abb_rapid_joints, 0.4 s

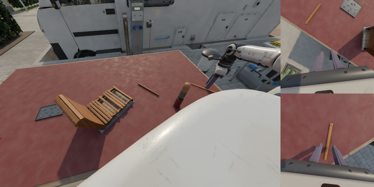R joints 93 98 -111 63 -82 74 -58, 253 -732 47, 0 1 -100, 39 -92 -1, 43. L joints 137 73 -121 112 -73 99 56, 380 373 258, 0 0 -100, 34 -94 0, 32. Torso joints 331. Base. Head -35 50. Camera 133 -44 536, 53 -37 -77, -57 -82 0
T_ROB_R: MoveAbsJ [92.5,97.6,-110.7,63.4,-81.6,73.6,-58.2], vmax, fine, tool0;
T_ROB_R: g_MoveTo 43.1;
T_ROB_L: MoveAbsJ [136.6,73.2,-120.8,111.6,-73.2,98.7,56.3], vmax, fine, tool0;
T_ROB_L: g_MoveTo 32.4;
Set_torso [331.4];
Set_base [0.0,0.0,0.0];
Set_head [-34.9,50.0];

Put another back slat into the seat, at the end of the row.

T_ROB_R: MoveAbsJ [92.8,97.7,-113.2,60.1,-79.9,71.9,-62.1], vmax, fine, tool0;
T_ROB_L: MoveAbsJ [136.7,73.0,-120.8,111.5,-73.1,98.8,56.3], vmax, fine, tool0;
Set_torso [330.4];
